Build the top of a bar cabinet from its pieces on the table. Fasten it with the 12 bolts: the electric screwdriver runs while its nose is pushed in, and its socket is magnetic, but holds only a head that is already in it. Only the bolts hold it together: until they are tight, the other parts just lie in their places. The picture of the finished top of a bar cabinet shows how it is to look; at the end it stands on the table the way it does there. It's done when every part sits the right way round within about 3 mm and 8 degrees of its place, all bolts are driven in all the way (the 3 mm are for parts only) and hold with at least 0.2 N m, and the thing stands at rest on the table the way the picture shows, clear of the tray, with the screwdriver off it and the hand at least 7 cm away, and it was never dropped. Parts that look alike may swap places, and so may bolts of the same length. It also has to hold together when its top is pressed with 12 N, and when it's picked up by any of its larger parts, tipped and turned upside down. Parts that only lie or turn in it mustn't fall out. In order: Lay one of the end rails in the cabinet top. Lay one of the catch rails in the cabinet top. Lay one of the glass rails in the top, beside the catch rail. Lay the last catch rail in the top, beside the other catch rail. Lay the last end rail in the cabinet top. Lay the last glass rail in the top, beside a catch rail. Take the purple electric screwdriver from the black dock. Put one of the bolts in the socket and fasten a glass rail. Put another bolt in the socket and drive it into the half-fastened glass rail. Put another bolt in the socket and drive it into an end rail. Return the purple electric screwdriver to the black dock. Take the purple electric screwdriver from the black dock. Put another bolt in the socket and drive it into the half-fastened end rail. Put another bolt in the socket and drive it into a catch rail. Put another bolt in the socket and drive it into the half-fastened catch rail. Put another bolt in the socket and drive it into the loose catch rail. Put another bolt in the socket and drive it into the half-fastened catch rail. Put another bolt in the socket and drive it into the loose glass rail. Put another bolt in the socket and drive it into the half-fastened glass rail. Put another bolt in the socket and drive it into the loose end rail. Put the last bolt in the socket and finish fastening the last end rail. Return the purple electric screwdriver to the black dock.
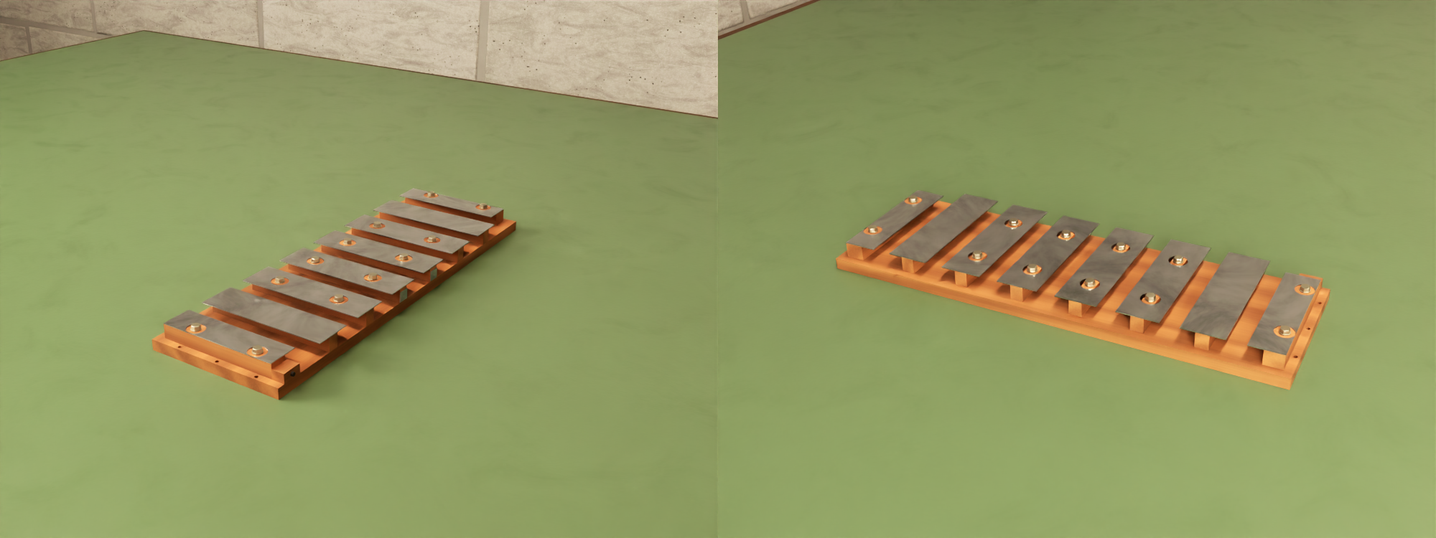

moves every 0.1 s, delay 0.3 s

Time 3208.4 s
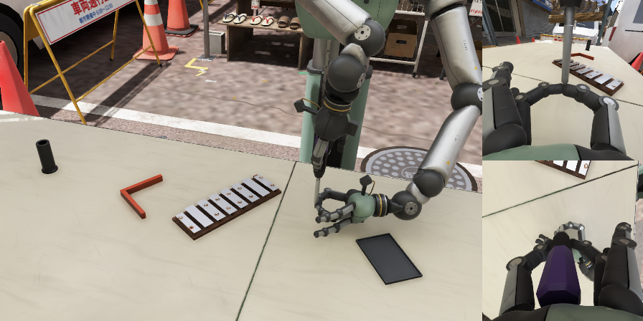C533 R547649474490599511548495587021t500479644i523587642m500517645r477578645e524553531 L547684474400500498498500600000t500507628i523417643m500495630r477417643e655635531

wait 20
R499498503
R499496503
hold
Lm500505497
Li500502501r500501500
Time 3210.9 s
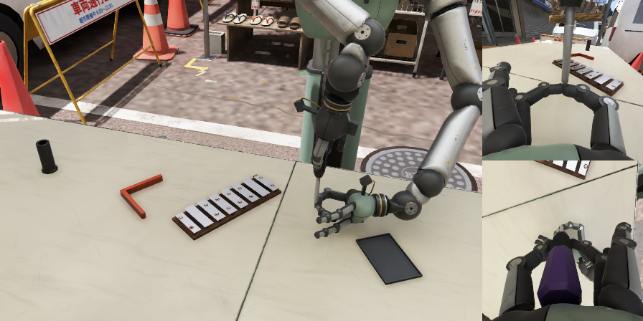C533 R547648474490599511548495587021t500479644i523587642m500517645r477578645e524552531 L546683474400499499499500600000t500507628i523416642m500495630r477415642e655635531

Li500504502r500502501
L500499502i500505502r500503502
Li500504502r500505502
Li500503501r500503501
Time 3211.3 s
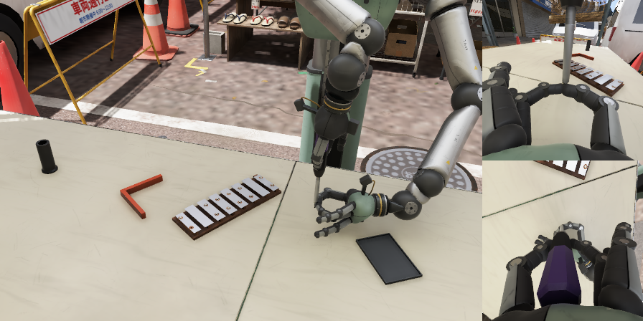C533 R547648474490599511548495587021t500479644i523587642m500517645r477578645e524552531 L547683474400499498498500600000t500507628i523417643m500495630r477416642e655635531

Li500502501r500502501
Lr500502501
hold
hold
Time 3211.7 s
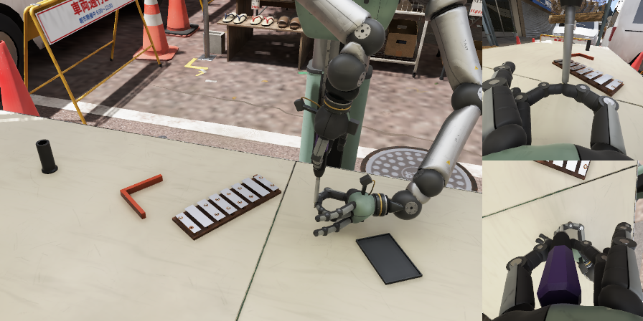C533 R547648474490599511548495587021t500479644i523587642m500517645r477578645e524552531 L547683474400500498498500600000t500507628i523422645m500495630r477421645e656635531

R499496502
R499495502
R499495502
R499495503
R499495503
R499495503
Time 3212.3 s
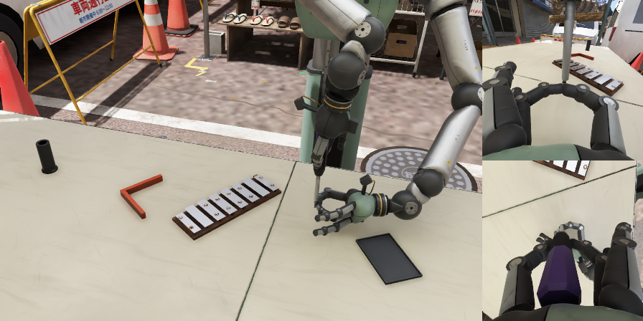C533 R547647474490599511548495587021t500479644i523587642m500517645r477578645e524552531 L547683474400500498498500600000t500507628i523422645m500495630r477422645e656635531

hold
hold
hold
hold
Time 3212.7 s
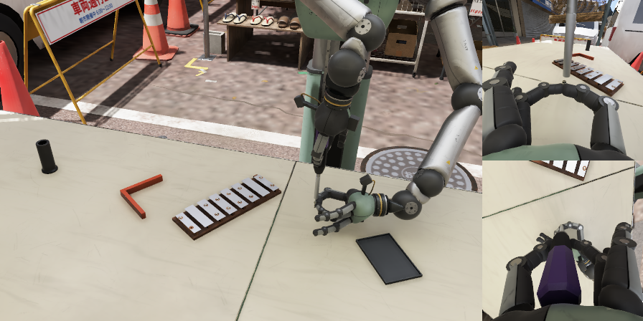C533 R547646474490599511548495587021t500479644i523587642m500517645r477578645e523551532 L547683474400500498498500600000t500507628i523422645m500495630r477422645e656635531

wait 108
R499499502500502500500
R500501501499510500500
R501503501499516501500
R500505501499512501500
R500505502
R499502502
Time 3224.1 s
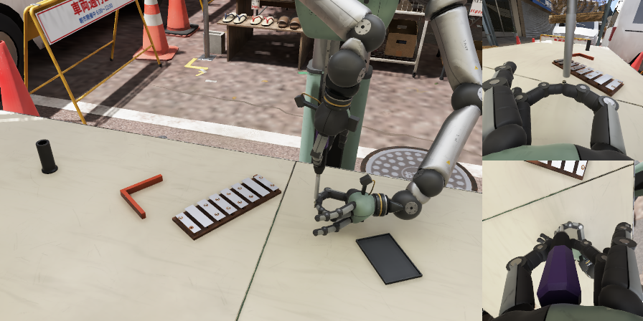C533 R547647474491599512557496582021t500479644i523587642m500517645r477578645e524553531 L547683474400500498498500600000t500507628i523422645m500495630r477422645e656635531

hold
hold
hold
hold
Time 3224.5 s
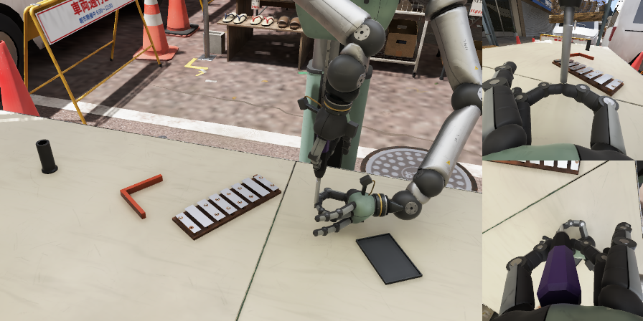C533 R547649473491599512563497578021t500479644i523587642m500517645r477578645e524554531 L547684474400500498498500600000t500507628i523422645m500495630r477422645e656635531

hold
hold
hold
hold
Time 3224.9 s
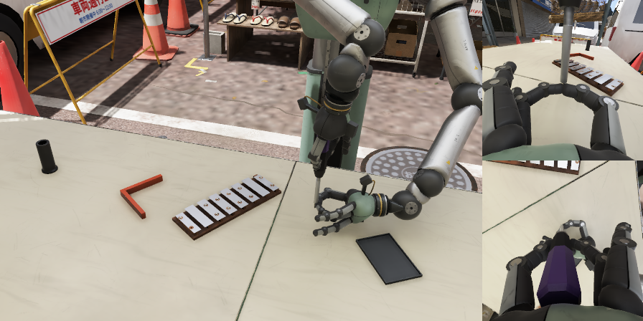C533 R547649474491599512562497578021t500479644i523587642m500517645r477578645e524554531 L547684474400500498498500600000t500507628i523422645m500495630r477422645e656635531

hold
hold
hold
hold
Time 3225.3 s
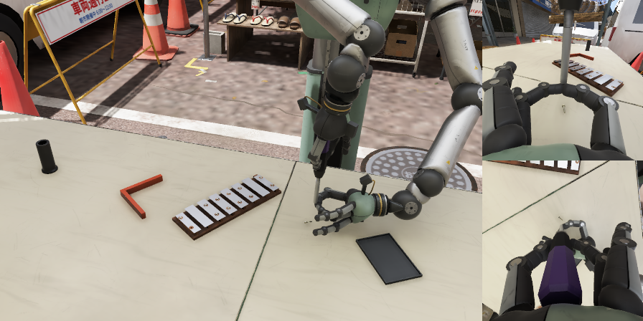C533 R547649474491599512562497578021t500479644i523587642m500517645r477578645e524554531 L547683474400499498498500600000t500507628i523422645m500495630r477422645e656635531

hold
hold
hold
hold
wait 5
